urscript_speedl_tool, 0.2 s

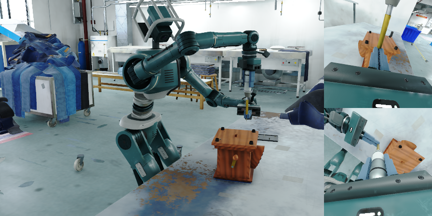R 389 269 1525, 1 100 0, 43 -1 -90, 31. L 390 420 1533, -33 4 -94, -94 0 33, 2. Base. Camera 623, 0 24 97, 100 2 0

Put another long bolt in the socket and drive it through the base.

speedl(in_tool([0.000, 0.000, 0.000, 0.00, 0.00, 0.00]), a=5) # right
rq_move(255) # right
speedl(in_tool([0.000, 0.000, 0.000, -0.02, -0.01, 0.00]), a=5) # left
rq_move(244) # left
set_base([0.000, 0.000, 0.00])
